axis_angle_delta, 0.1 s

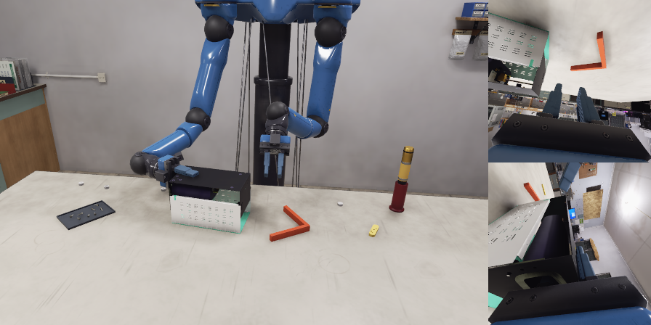R 598 -206 129, 43 90 1, 0 -1 100, 27. L 543 34 142, 76 -1 -65, 1 100 0, 30. Base. Camera 1563 54 609, -91 -10 -39, -11 99 1

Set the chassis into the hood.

right position: -0.1 0.1 -0.3; rotation: 0.94 -0.28 0.19 0.4; gripper: 0.0
left position: -0.1 0.0 0.0; rotation: -0.15 -0.28 -0.95 0.1
base: 0.0 0.0 0.0
